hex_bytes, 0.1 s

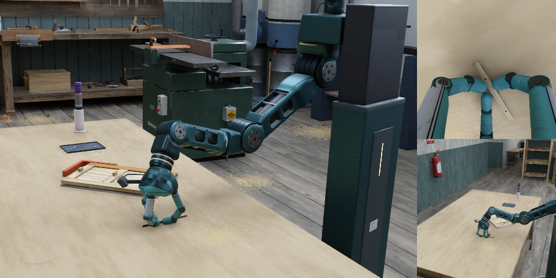R -114 595 1353, 0 100 0, 39 0 92, 14, tips 0 -9 136, 16 9 136, -16 9 136. Base. Camera 593, 1 26 97, 100 -3 0

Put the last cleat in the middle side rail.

800800800800800800E998007FA7F47EF7F27F38207EC7EB800800800
